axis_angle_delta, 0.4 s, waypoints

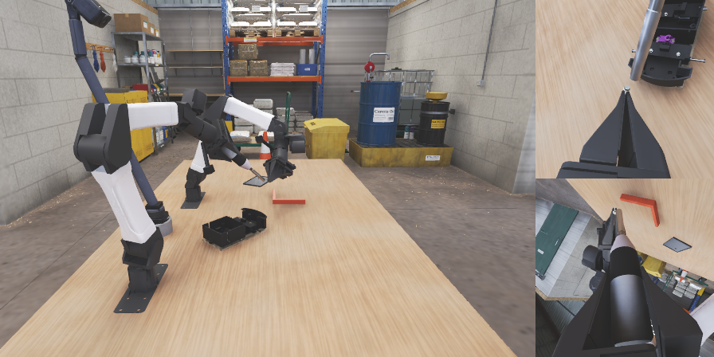R 263 13 255, 58 64 -50, -77 22 -60, 36. L 379 88 155, -8 -76 -64, -73 48 -48, 2. Camera 368 -1014 498, 0 96 -30, 100 -1 -1

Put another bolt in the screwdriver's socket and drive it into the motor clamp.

right position: 0.1 0.0 0.0; rotation: -0.20 0.87 -0.46 0.8; gripper: 2.6
left position: -0.8 -0.2 -0.6; rotation: 0.23 0.80 0.55 0.9; gripper: 0.0
